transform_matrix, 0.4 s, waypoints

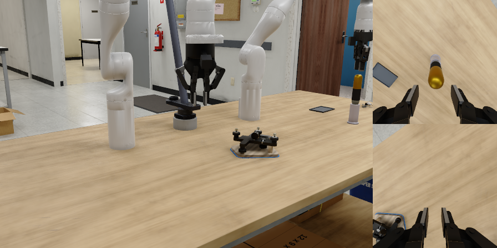R 461 -305 1001, 0 0 -100, -49 -87 0, 22. L 391 633 1014, 0 0 -100, 71 -71 0, 53. Camera 1216 -934 1189, -76 59 -26, 61 79 0
right matrix: 0.869 -0.495 0.001 0.461 -0.495 -0.869 0.002 -0.305 0.000 -0.003 -1.000 1.001; gripper: 0.022
left matrix: 0.708 0.706 0.001 0.391 0.706 -0.708 0.000 0.633 0.001 0.001 -1.000 1.014; gripper: 0.053

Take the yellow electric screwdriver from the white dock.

right matrix: 0.869 -0.495 0.001 0.461 -0.495 -0.869 0.003 -0.305 0.000 -0.003 -1.000 1.001
left matrix: 0.709 0.705 0.002 0.392 0.705 -0.709 0.001 0.632 0.002 0.000 -1.000 1.010
